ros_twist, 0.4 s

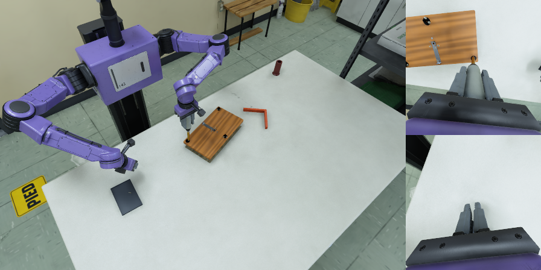R 439 -215 86, -21 37 -90, 86 50 1, 10. L 470 74 197, 1 0 -100, -2 -100 0, 32. Base. Camera 1097 -344 1088, -47 38 -79, 63 78 0

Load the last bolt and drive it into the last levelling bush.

right_twist: {linear: {x: 0.017, y: -0.039, z: -0.003}, angular: {x: -0.25, y: -0.37, z: 1.65}}
right_gripper: {position: 0.010}
left_twist: {linear: {x: 0.000, y: 0.000, z: 0.000}, angular: {x: 0.00, y: 0.00, z: 0.00}}
left_gripper: {position: 0.000}
cmd_vel: {linear: {x: 0.000, y: 0.000}, angular: {z: 0.000}}
